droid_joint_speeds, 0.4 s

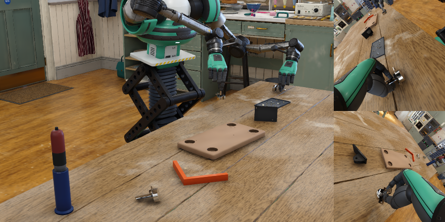R joints 115 30 -121 115 62 -84 126, 482 -112 114, 0 -1 -100, 81 -59 0, 4, tips 15 33 124, 16 59 125, 7 44 65, -10 42 57, -22 41 52. L joints 21 39 3 86 74 -93 -68, 460 343 21, -8 -2 -100, -36 93 1, 4, tips 15 -33 124, 15 -61 125, 7 -44 71, -10 -40 63, -21 -40 57. Torso joints 232. Base. Camera 1716 -1441 594, -73 61 -31, 65 76 -1

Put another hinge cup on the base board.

[0.00, 0.00, 0.00, 0.00, 0.00, 0.00, 0.00, 1.00, 0.000, 0.000, 0.000, 0.000, 0.000, 0.000, 0.000, 0.000, 0.000, 0.000, 0.000, 0.000, 0.000, 0.000, 0.000, -0.17, 0.04, 0.12, 0.29, 0.04, -0.02, 0.12, 1.00, 0.000, 0.000, 0.000, 0.000, 0.000, 0.000, 0.000, 0.000, 0.000, 0.000, 0.000, 0.000, 0.000, 0.000, 0.000, 0.000, 0.000, 0.000, 0.000]
